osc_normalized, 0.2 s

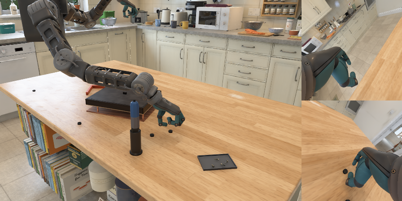R 570 -683 28, 4 -1 -100, 96 -27 4, 15, tips 18 26 107, 17 68 108, 7 44 74, -10 41 66. L 509 331 389, 0 0 -100, -99 -17 0, 16, tips 17 -25 107, 17 -69 107, 6 -43 74, -10 -41 66. Base. Camera 341 -1560 521, 15 91 -38, 99 -17 -1

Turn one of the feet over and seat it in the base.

[-0.004, 0.012, -0.025, 0.000, 0.000, 0.000, 0.69, 0.000, 0.000, 0.000, 0.000, 0.000, 0.000, 0.000, 0.000, 0.000, 0.000, 0.000, 0.000, 0.000, 0.000, 0.000, 0.000, 0.000, 0.000, 0.67, 0.000, 0.000, 0.000, 0.000, 0.000, 0.000, 0.000, 0.000, 0.000, 0.000, 0.000, 0.000, 0.000, 0.000, 0.000]
